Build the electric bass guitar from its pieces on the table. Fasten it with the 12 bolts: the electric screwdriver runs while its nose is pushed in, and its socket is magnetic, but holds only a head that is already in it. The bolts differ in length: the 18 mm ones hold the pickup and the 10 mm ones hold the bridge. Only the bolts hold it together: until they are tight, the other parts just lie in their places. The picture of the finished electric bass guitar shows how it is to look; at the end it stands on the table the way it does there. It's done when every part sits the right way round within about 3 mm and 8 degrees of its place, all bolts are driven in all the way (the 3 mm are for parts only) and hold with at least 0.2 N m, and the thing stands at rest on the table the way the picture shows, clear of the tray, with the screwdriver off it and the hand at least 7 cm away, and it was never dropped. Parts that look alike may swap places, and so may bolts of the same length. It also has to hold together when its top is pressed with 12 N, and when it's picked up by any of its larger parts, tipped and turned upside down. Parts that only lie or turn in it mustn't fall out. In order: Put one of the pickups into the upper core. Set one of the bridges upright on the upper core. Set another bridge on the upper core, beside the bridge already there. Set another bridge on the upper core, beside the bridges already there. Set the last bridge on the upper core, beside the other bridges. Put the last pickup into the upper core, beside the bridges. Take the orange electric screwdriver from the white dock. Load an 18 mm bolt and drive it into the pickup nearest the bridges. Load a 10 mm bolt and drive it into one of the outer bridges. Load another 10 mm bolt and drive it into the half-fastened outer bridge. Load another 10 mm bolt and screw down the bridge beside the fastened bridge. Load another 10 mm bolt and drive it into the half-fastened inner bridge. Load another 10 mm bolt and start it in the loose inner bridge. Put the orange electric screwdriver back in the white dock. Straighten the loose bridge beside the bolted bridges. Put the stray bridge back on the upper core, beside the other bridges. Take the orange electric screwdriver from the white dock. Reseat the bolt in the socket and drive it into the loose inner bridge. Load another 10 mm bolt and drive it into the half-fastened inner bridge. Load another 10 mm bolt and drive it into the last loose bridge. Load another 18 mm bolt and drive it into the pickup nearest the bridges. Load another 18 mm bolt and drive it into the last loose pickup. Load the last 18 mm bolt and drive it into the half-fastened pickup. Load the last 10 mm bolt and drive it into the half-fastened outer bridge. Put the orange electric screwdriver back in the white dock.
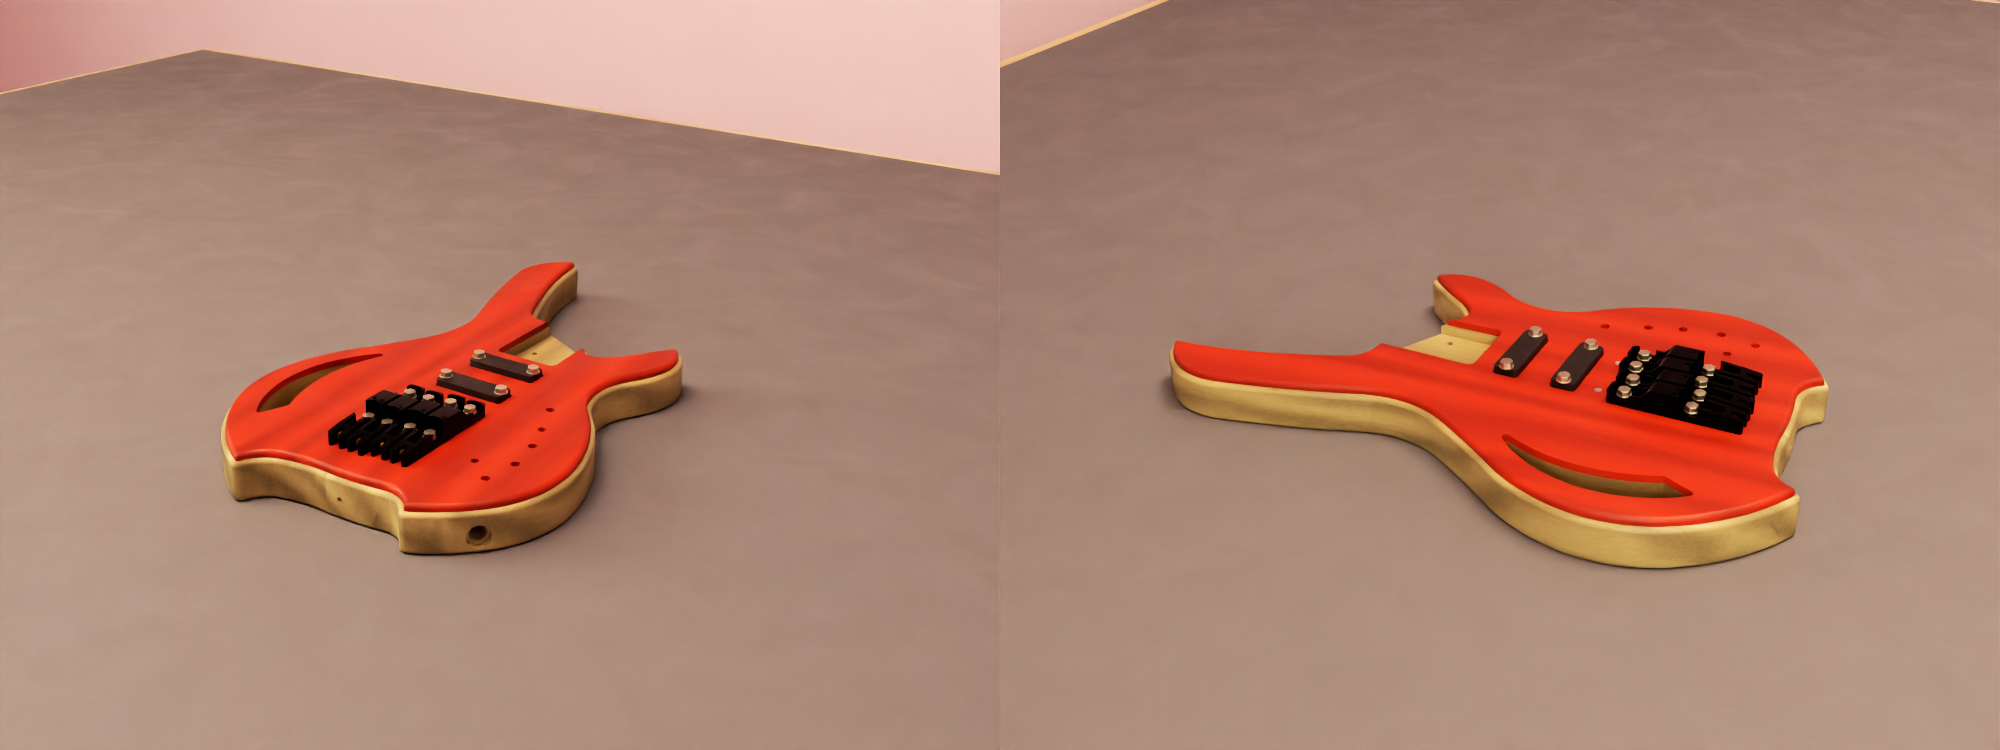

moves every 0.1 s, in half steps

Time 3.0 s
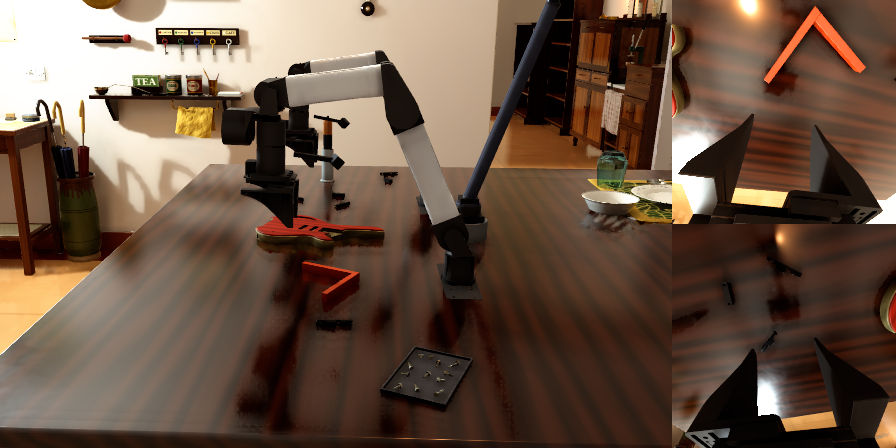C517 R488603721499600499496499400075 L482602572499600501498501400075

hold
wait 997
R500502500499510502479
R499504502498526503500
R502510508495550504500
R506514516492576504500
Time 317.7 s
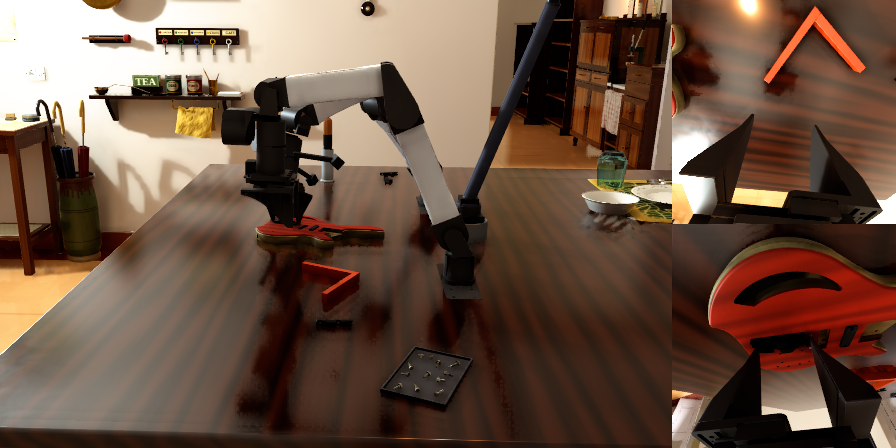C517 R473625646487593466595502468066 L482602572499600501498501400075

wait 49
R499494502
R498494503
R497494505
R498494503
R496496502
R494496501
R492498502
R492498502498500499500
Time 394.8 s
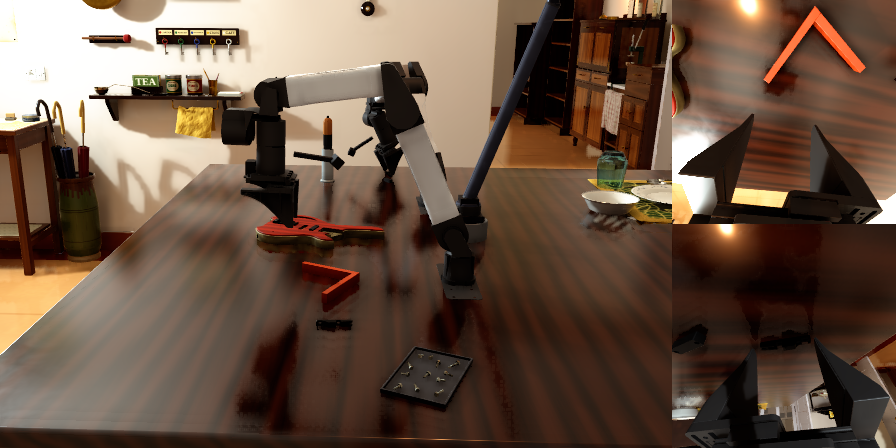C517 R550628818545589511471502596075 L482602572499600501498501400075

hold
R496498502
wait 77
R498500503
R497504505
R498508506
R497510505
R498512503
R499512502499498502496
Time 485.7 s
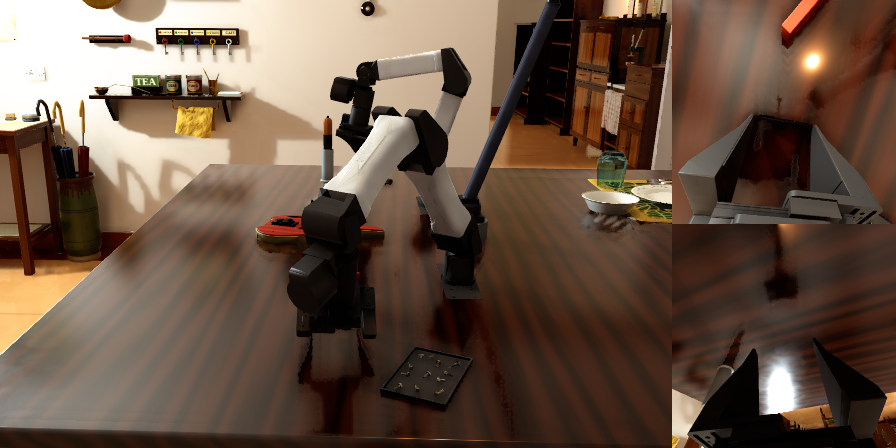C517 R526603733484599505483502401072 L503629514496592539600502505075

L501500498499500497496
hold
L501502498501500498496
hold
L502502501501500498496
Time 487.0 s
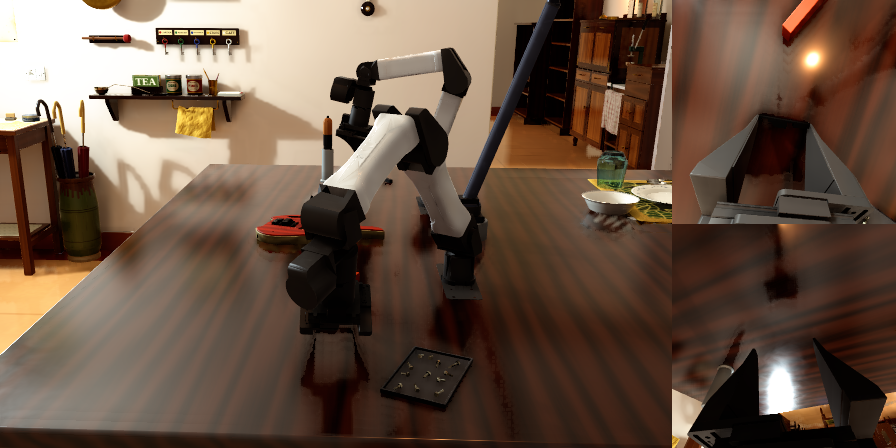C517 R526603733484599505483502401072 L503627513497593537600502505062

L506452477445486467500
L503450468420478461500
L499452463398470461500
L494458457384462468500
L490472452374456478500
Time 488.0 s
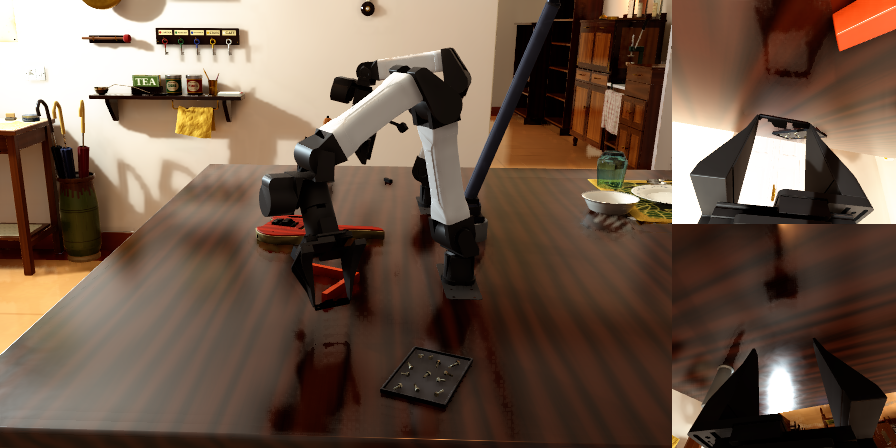C517 R526603733484599505483502401072 L503622514525579444594494533062

L502528494458492508500
L497520491
L492508487
L490500486
hold
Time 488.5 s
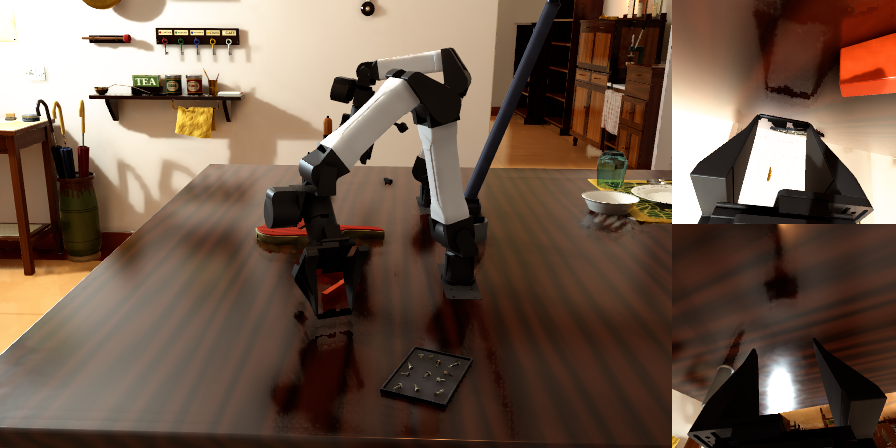C517 R526603733484599505483502401072 L504626514525570433593501536062

hold
hold
L496498495496498502500
hold
hold
L499498494
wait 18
L497502493
L496506492
L496510492
L497512493
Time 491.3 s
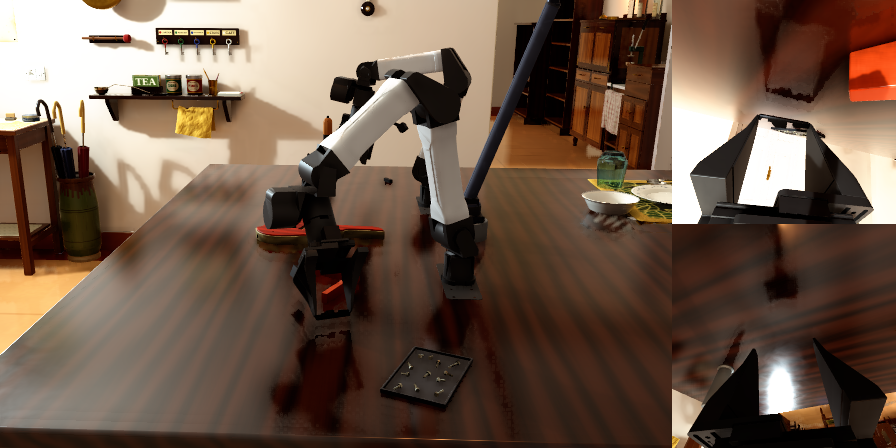C517 R526603733484599505483502401072 L503627514525570433593502537062

L500512493
L502510494
L502508494
L501506496497498501514
hold
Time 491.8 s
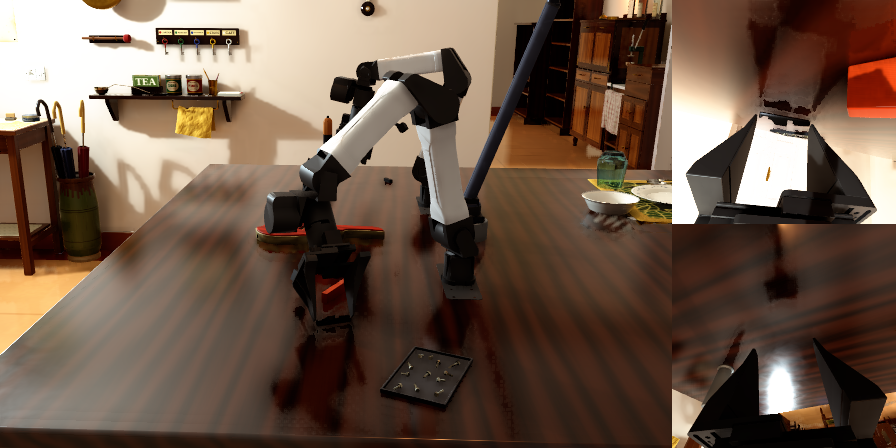C517 R526603733484599505483502401072 L504629514525570433593503537075

hold
hold
L502496497
L508490498
L512478501
L509462501
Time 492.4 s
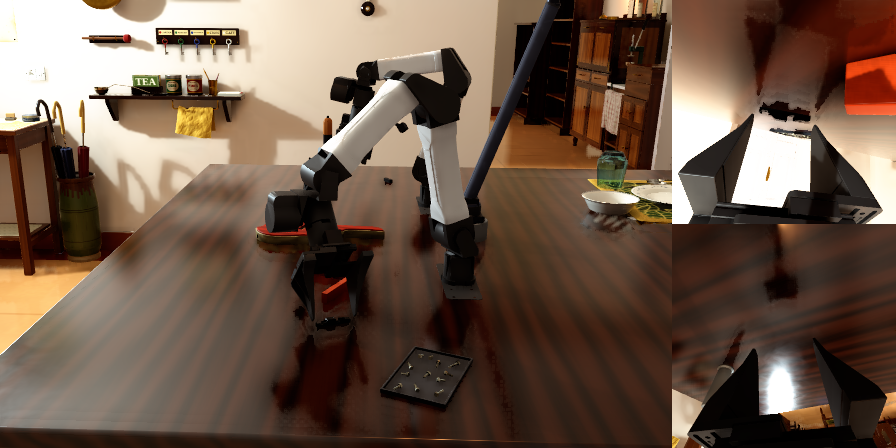C517 R526603733484599505483502401072 L504628514524570432593504537075

L504454501
L498452499
L498460499
hold
hold
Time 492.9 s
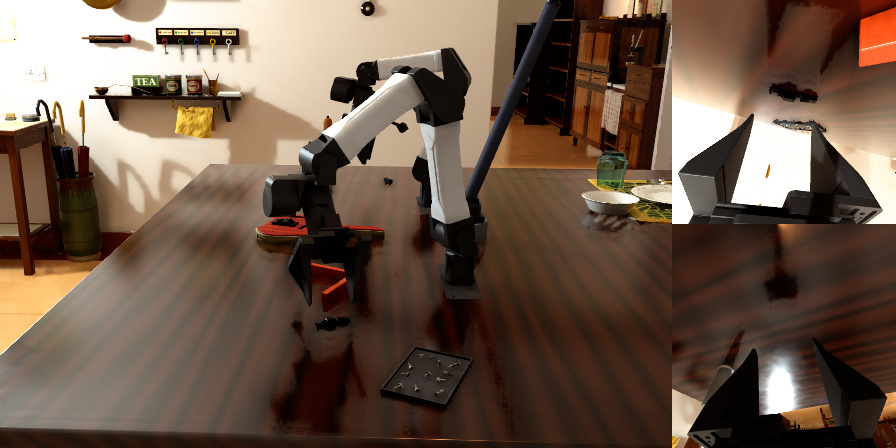C517 R526603733484599505483502401072 L503621514524570432593504537075

hold
hold
hold
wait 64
L503496499498500499500
L505500503508512488500
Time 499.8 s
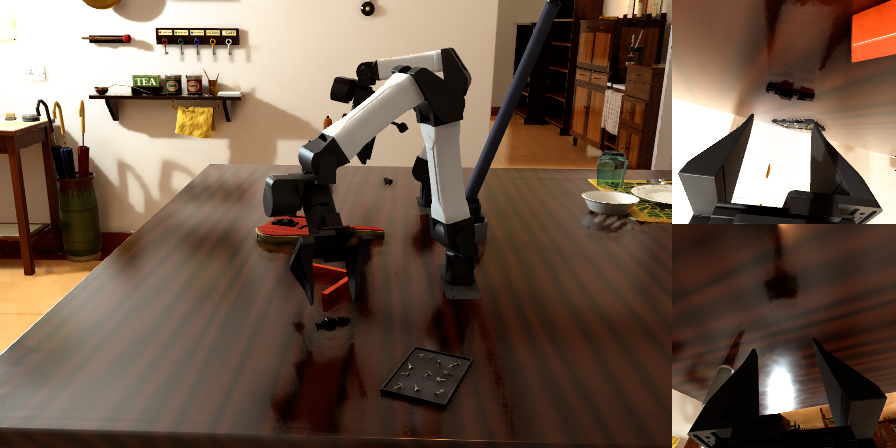C517 R526603733484599505483502401072 L504621514525570433593503537075

L510502510519528476500
L513502514533550460500
L515500517544570448500
L514496515551584440500
L514492515553594437500
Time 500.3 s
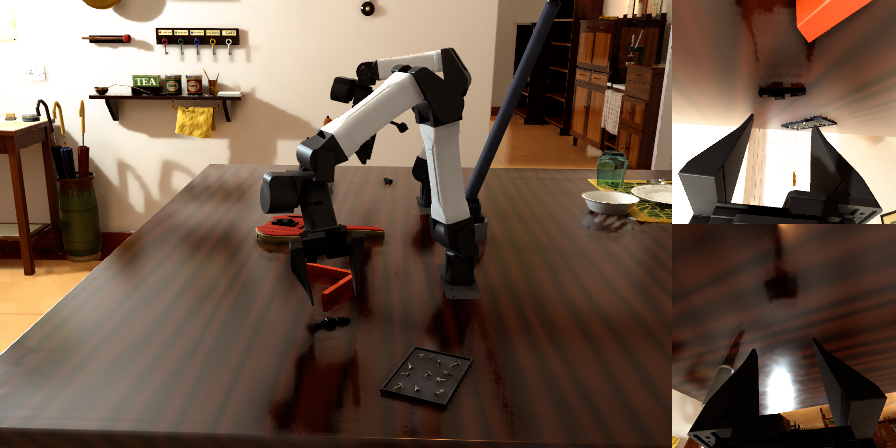C517 R526603733484599505483502401072 L504620515523574437597482514075

L512490511555600438500
L512490511555604438500
L513490509553606442500
L512490508551610443500
L511492505549612447500
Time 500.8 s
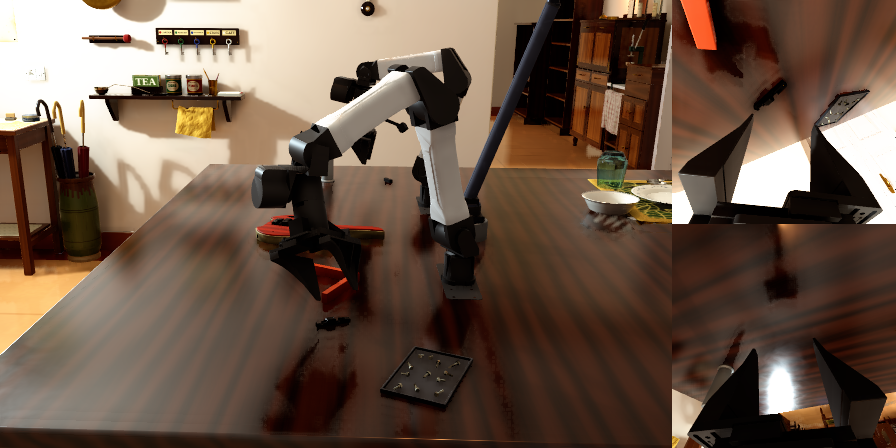C517 R526603733484599505483502401072 L505618515517584448579457455075

L508494503547612450500
L504496501546614454500
L503498499544614458500
L500498500545616460500
L498500499542618464500
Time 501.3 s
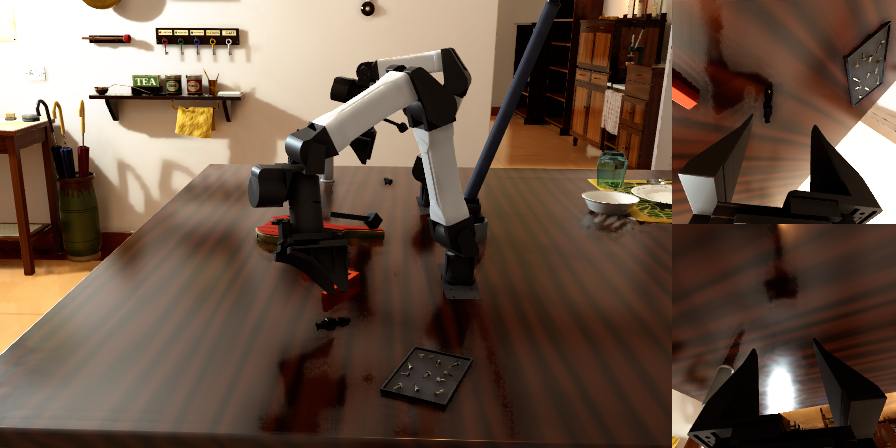C517 R526603733484599505483502401072 L506617515511592461524460412075

L496502499540620467500
L493506500539622471500
L490508500538624473500
L487510501538624477500
L486512503537624482500
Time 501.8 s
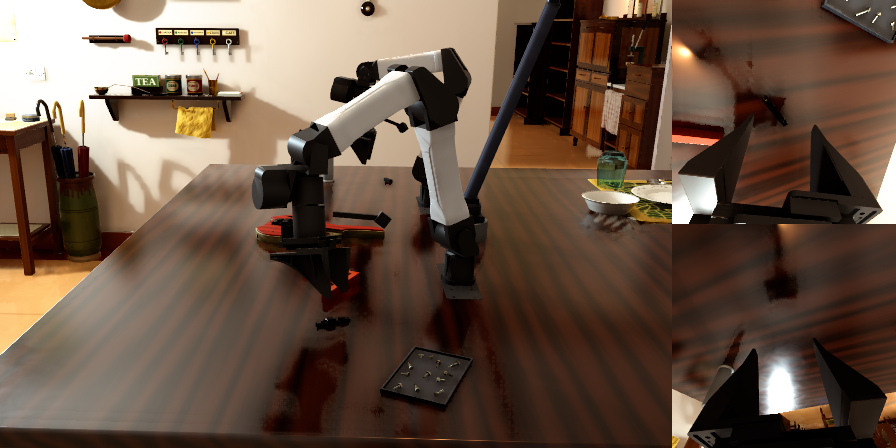C517 R526603733484599505483502401072 L505618515507597476458481411075

L485514504535622485500
L482516505531614490500
L481520504526602494500
L486526503521578495500
L493532503515552496500
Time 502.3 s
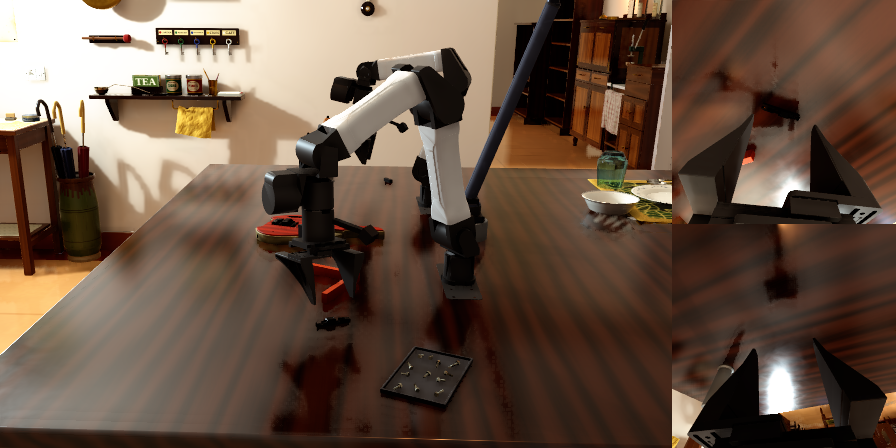C517 R526603733484599505483502401072 L504621515504599490414498449075

L494532501
L496530499
hold
hold
hold
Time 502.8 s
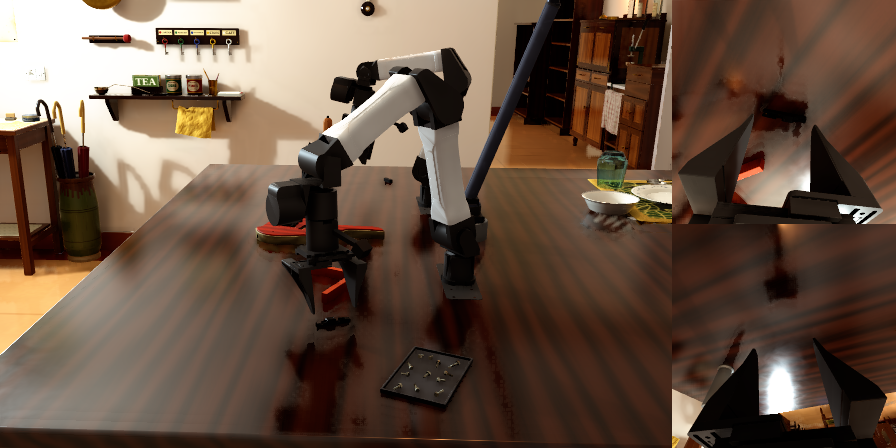C517 R526603733484599505483502401072 L504625515504600493409501460075

hold
L496504499
L497504501502502501500
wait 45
L496506499
L494510498
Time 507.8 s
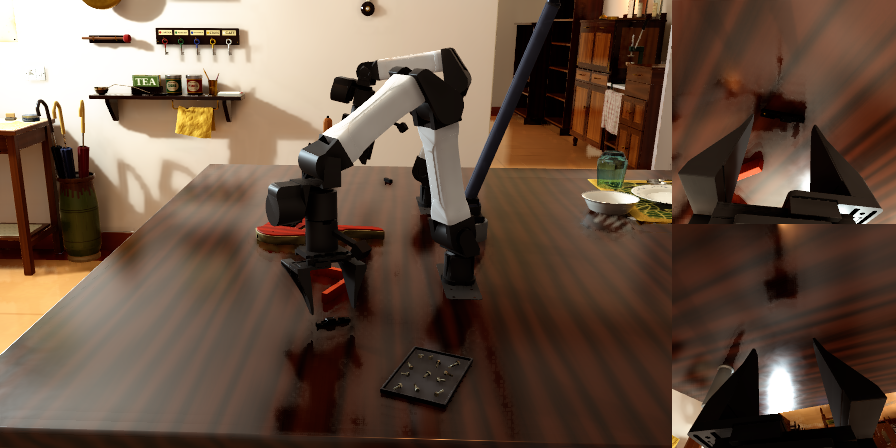C517 R526603733484599505483502401072 L504626515504600493408501460075

L494516498
L495522497
L498524499
L498520499
L497514501
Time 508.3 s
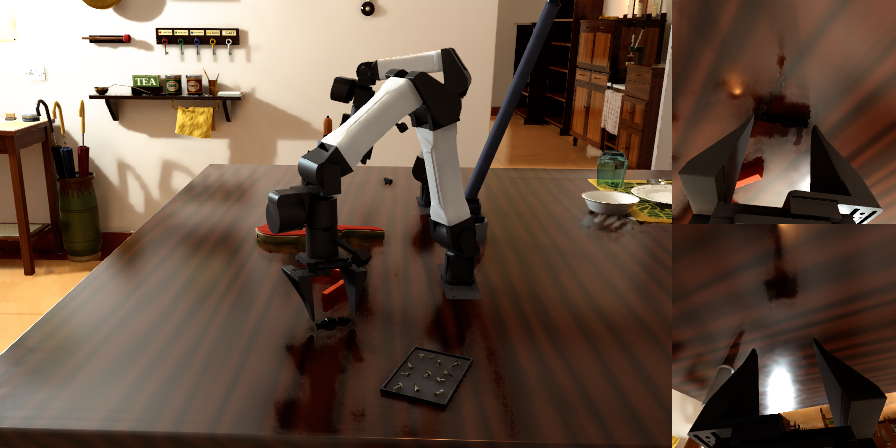C517 R526603733484599505483502401072 L504629515505600494408502460075

hold
hold
L496504499
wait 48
L496504499
L496506499
L496508499
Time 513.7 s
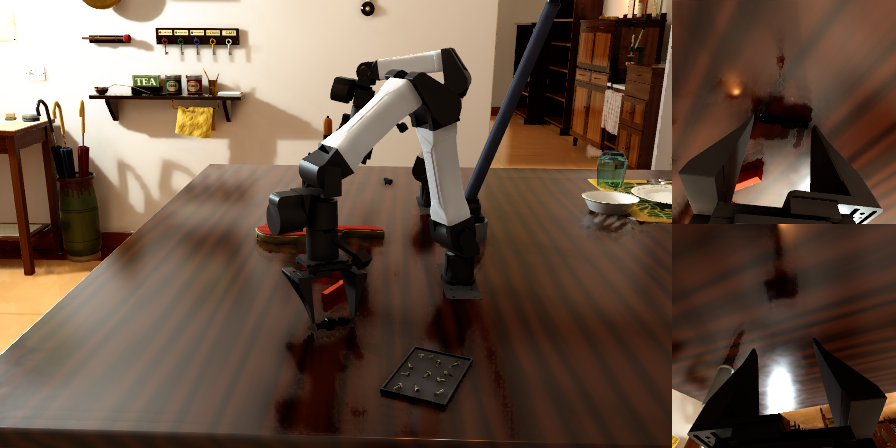C517 R526603733484599505483502401072 L504630515504600493408501460075

L496510499
L494510501
L494510501
L496510502
hold
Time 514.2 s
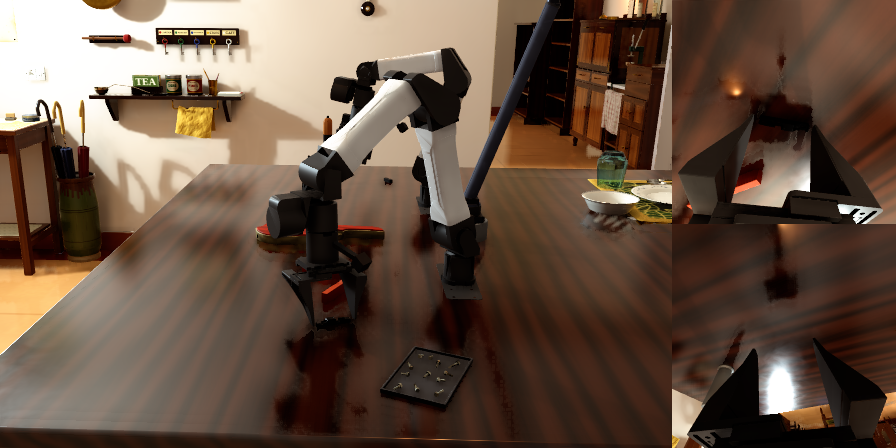C517 R526603733484599505484502401072 L504631515504600493408501460075

hold
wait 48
L499502502
hold
L499500502
L496498502502500501496
